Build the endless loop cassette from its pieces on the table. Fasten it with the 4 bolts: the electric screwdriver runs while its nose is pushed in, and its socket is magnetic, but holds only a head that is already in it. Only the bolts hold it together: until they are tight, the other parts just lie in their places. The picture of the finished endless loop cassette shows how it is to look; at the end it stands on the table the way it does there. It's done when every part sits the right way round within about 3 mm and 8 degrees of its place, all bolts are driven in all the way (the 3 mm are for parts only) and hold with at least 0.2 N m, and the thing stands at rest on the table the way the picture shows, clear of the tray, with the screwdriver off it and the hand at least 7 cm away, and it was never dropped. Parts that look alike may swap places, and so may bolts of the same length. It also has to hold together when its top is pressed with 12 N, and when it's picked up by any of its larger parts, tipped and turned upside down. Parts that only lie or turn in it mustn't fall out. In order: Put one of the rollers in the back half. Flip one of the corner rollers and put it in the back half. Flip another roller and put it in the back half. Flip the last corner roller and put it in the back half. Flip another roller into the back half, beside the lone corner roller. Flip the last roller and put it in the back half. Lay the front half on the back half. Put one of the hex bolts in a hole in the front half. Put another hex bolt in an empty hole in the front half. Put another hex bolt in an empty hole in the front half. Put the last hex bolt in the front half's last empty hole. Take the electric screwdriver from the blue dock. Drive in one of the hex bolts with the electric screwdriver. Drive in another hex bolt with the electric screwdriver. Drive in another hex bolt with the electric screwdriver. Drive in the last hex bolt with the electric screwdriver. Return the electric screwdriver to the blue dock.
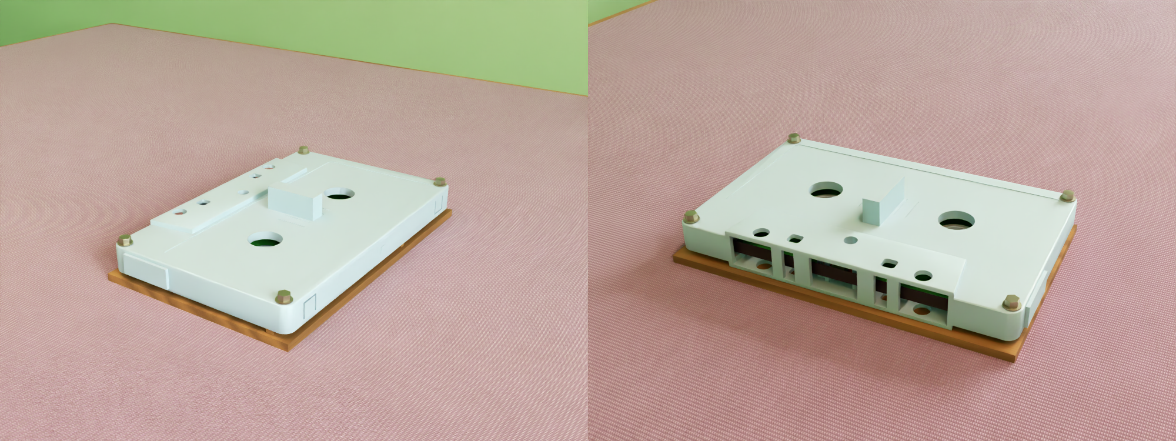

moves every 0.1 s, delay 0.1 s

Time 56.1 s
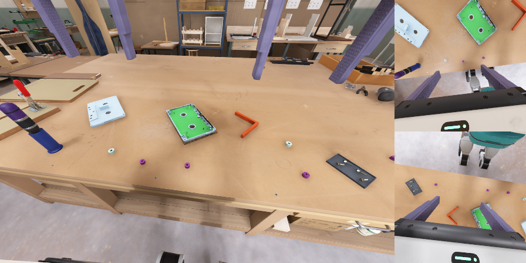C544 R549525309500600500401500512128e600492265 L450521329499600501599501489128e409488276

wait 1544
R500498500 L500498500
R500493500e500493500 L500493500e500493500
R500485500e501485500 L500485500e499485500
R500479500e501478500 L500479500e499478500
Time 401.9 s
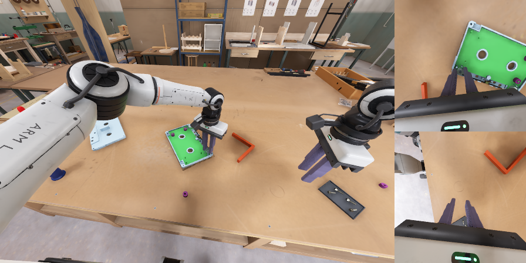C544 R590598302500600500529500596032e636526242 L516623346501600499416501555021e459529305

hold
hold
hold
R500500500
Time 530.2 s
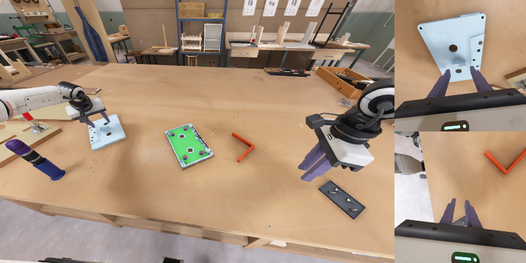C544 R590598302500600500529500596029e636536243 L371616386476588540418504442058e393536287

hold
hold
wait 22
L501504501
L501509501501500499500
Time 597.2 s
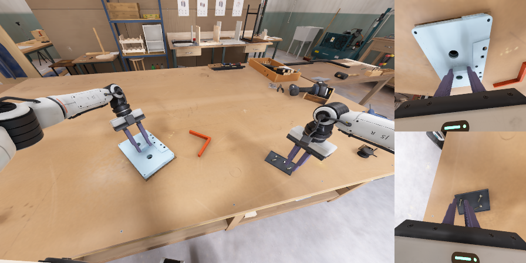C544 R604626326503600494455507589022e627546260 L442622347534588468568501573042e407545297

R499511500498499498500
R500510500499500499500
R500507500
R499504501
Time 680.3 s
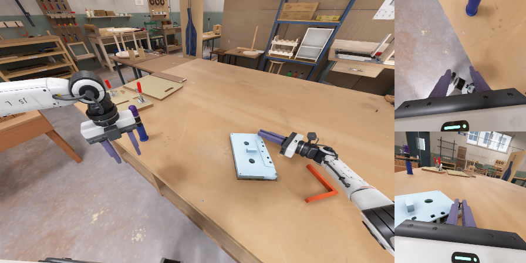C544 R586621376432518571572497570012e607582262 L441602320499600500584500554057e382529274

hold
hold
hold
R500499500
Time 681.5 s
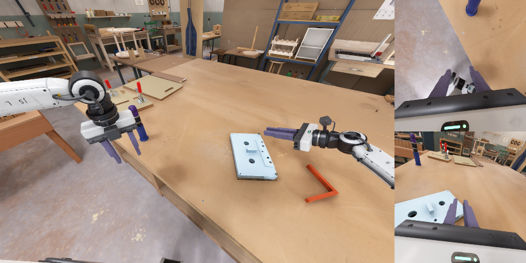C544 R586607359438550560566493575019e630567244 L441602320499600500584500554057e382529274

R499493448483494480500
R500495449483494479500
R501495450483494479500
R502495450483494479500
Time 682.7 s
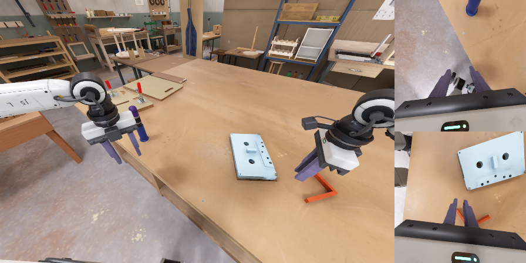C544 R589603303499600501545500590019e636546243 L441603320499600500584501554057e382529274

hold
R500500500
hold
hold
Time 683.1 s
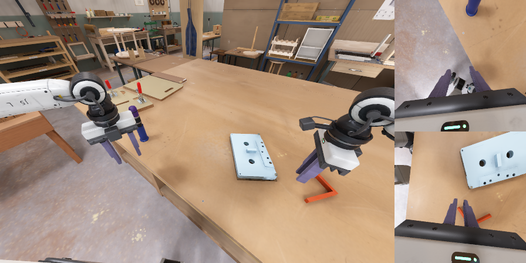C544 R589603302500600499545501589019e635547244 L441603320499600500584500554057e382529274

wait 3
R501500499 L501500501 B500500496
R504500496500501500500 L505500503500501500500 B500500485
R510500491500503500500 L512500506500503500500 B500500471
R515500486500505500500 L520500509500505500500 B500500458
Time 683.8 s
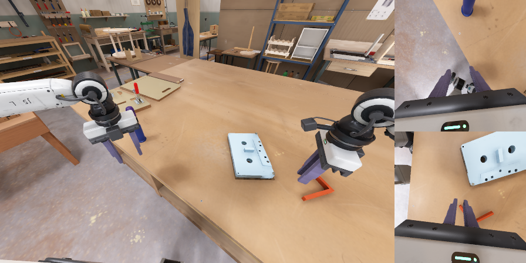C544 R591602300500600499546501589019e637546241 L443603321499600500585500552057e384529276

R517500483500505500500 L523499510500506500500 B500500446
R516500482500505500500 L521500509500505500500 B500500437
R514500484500505500500 L518500508500504500500 B500500431
R510500488500504500500 L515500506501504500500 B500500429
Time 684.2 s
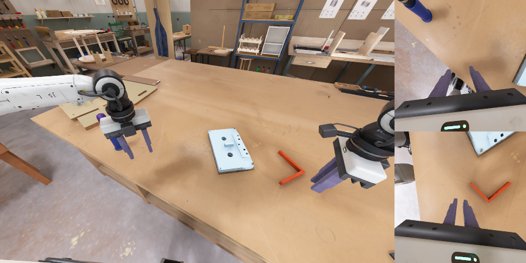C544 R598602293500600499553500585019e640544231 L452603325499600500589501546057e390528284

R506500492 L510500504501503500500 B500500429
B500500431
R499500501 L498500500500499500500 B500500437
R495500506500499500500 L493500498500498500500 B500500447
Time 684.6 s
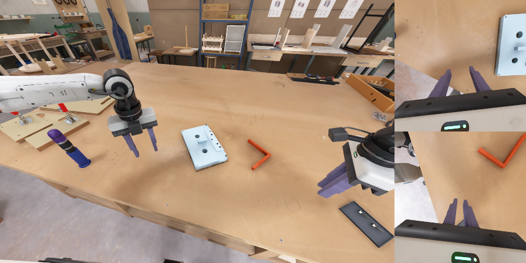C544 R599603291500600500555500584019e640543232 L455603326499600500590501543057e390528283

R491500511500497500500 L487500495500497500500 B500500458
R488500514500496500500 L482500492500496500500 B500500471
R485500517500495500500 L478500491500495500500 B500500485
R482500518500494500500 L476500490501494500500
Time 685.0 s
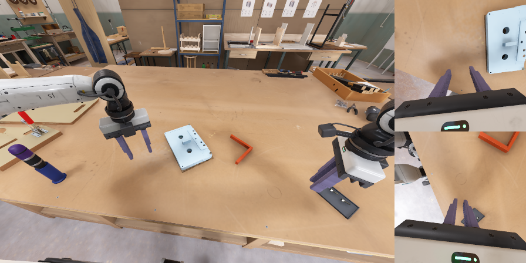C544 R595603296500600500551500586019e639545234 L449603324499600500588501548057e388528281

R483500516500495499500 L479500490500495500500
R489500511500496499500 L486500492500497500500
R495500506 L494500496500498500500
R498500502 L498500498
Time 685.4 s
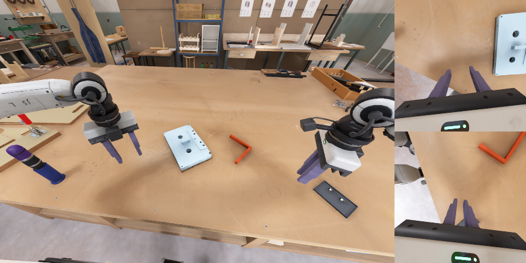C544 R589603302501600499544500590019e635547244 L441603320499600501584500554057e382530274

hold
L500500500
hold
hold
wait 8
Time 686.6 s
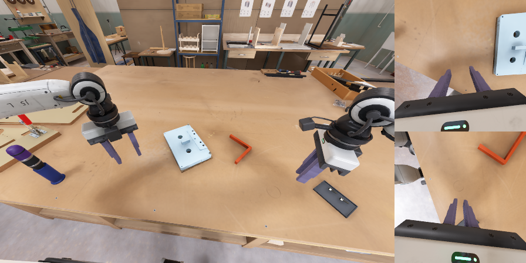C544 R589603302500600500544500590019e635547244 L441603320499600501584501554057e382530274

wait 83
R501500500
R507501501500501500500
R515503501500502499504
R526505501499503499500
R537507501499505498500
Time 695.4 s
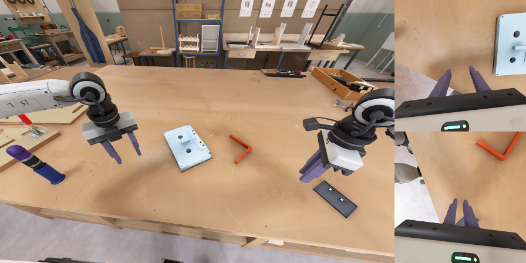C544 R594603302501600499546500589019e636547243 L441603320499600501584501554057e382530274

R543509502499506498500
R545511503499506498500
R545513502499505498500
R545516501499505498500
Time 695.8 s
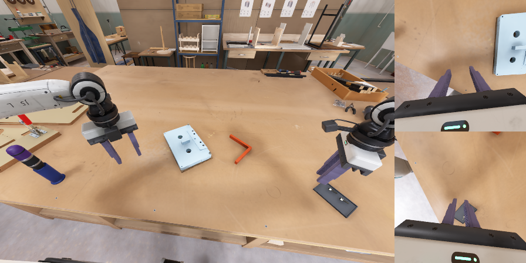C544 R615609304504600497554501584023e639546235 L441603320499600501584501554057e382530274

R544519501499506498500
R542522501499505497500
R533525501499504497500
R522528501499503498500
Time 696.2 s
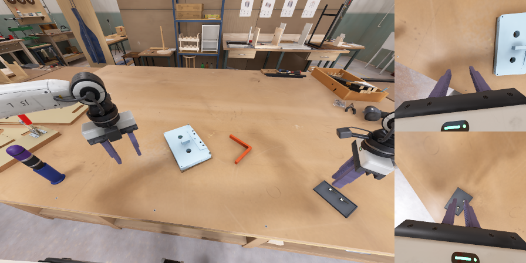C544 R631617304506600495560501580023e639547233 L441603320499600501584501554057e382530274

R512524501
R505517500
R501508500
hold
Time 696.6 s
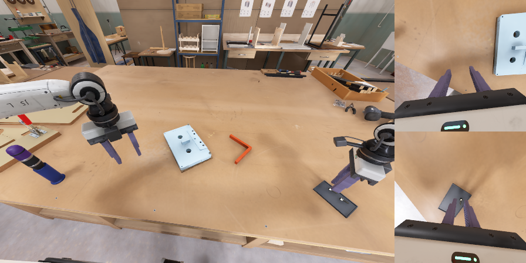C544 R636626304507600494562501579023e638550234 L441603320499600501584501554057e382530274

hold
R500500501
hold
hold
hold
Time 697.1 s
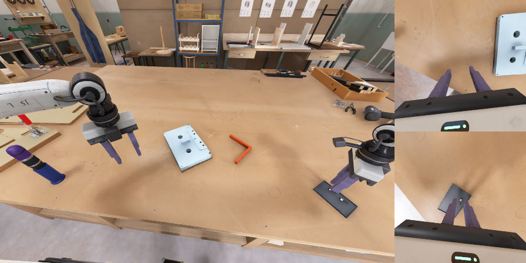C544 R636626305507600494561500579023e638550234 L441603320499600501584501554057e382530274

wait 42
R500500500500500500493
R499504501
R498509503500501500491
R498512503
R499512502
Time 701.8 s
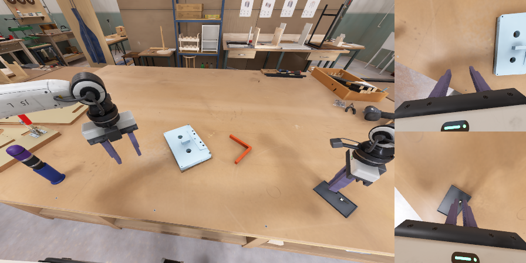C544 R635629306507600494562501578014e638551235 L441603320499600501584501554057e382530274

R500511501
R500509500
R500506500
R500502500
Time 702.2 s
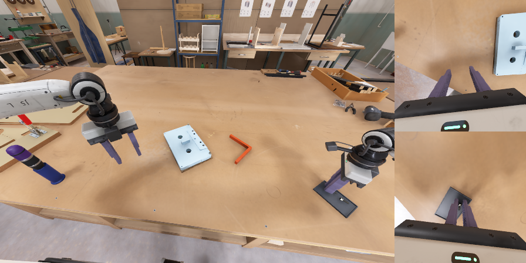C544 R635633306507600494562501578014e637552236 L441603320499600501584501554057e382530274

hold
R500500500500500500493
hold
hold
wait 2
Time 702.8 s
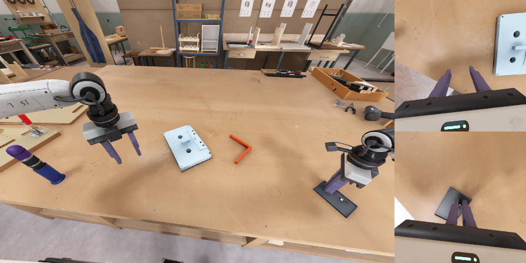C544 R635633306507600494562500578011e637553236 L441603320499600501584501554057e382530274

hold
R500498500500500500496
R500493500
R500488500
R500487500
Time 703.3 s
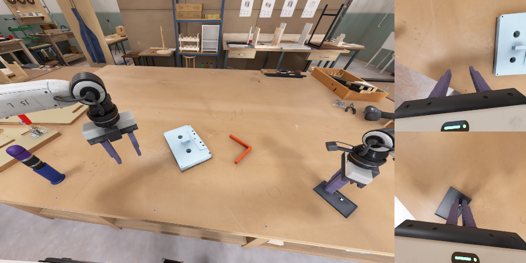C544 R635632306507600494562500578011e638552236 L441603320499600501584501554057e382530274

R500490500
hold
hold
hold
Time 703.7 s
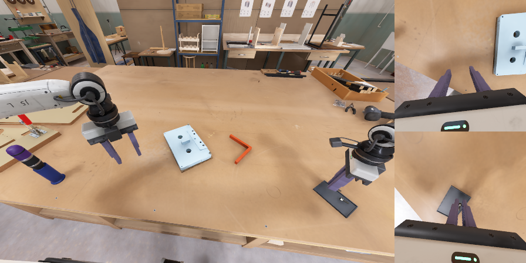C544 R635628306507600494562500578011e638551235 L441603320499600501584501554057e382530274

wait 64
R500499500
R500492500501499501500
R497484501501498502500
R485475502501496504500
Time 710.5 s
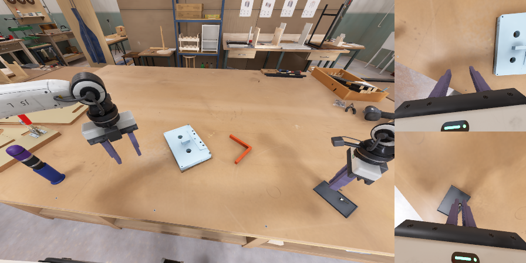C544 R635624306506600495561500579011e638550234 L441603320499600501584501554057e382530274

R471472503501494506500
R459477503502492508500e501493501
R451486503502491510500
R448492503502490510500
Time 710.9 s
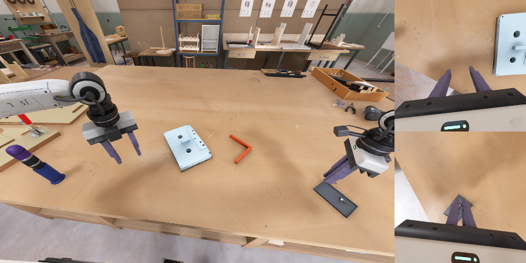C544 R621615307497600498553503585011e639547234 L441602320499600501584501554057e382530274

R447494503503490510500
R447494503503491511500
R447493503503491511500
R447494503503490510500
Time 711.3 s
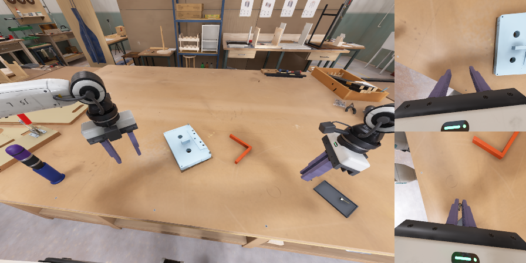C544 R598611308482598500539507592011e638548237 L441602320499600501584501554057e382530274

R448495504502491509500
R448494505502491510500
R448494504502491510500
R448496503502491509500
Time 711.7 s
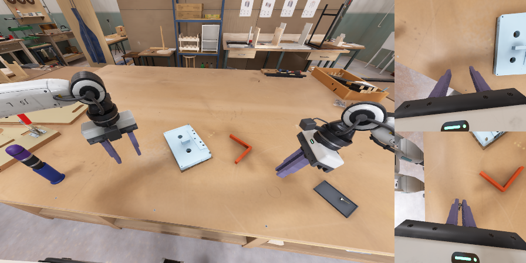C544 R575609309468595500524508597011e635552244 L441602320499600501584501554057e382530274

R447499503502492509500e489507519
R447501502502492509500
R448502502502492509500
R448503503502492508500
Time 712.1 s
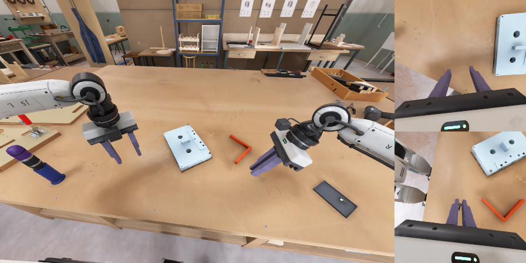C544 R548609310455589497509508599011e628557255 L441603320499600501584501554057e382530274

R448502504501492508500
R448501503501493508500
R449502503501493508500
R450503503501493508500
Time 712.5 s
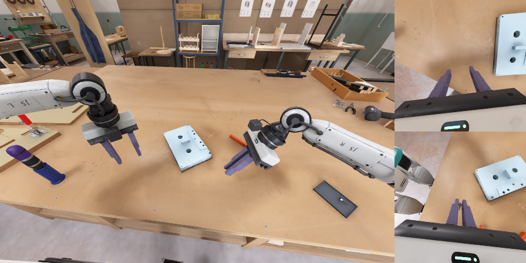C544 R528610311447584492498508600011e620562263 L441603320499600501584501554057e382530274

R449504502501493508500
R448505502502493508500
R449506501502493507500
R453508502501494507500
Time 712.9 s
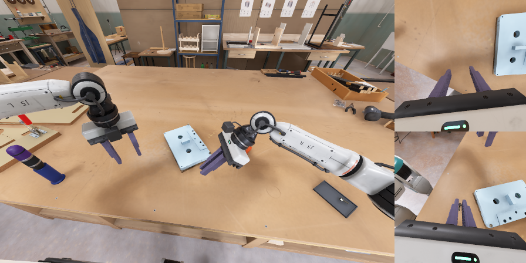C544 R503612312438577486484505599011e603570274 L441603320499600501584501554057e382530274

R460509503501495507500
R474510502501496505500
R488510500501497503500
R496506500
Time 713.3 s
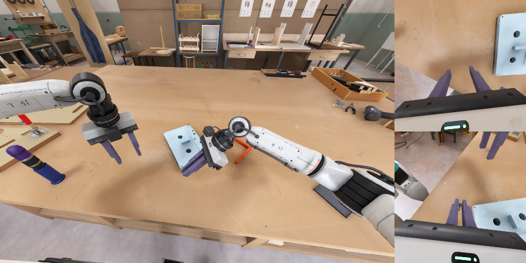C544 R491616312433572482478503597011e595573277 L441603320499600501584501554057e382530274

hold
hold
hold
hold
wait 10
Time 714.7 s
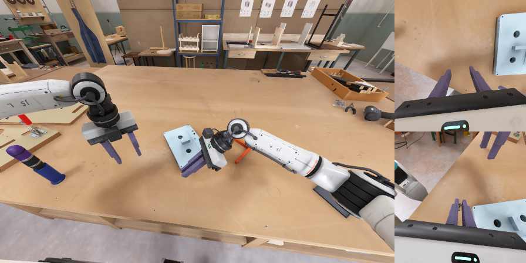C544 R490617312433572482477503597011e594574276 L441603320499600501584501554057e382530274

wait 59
R497501505
R494501511500500501500
R492501516500500502500
R491501519500500503500
R490501519
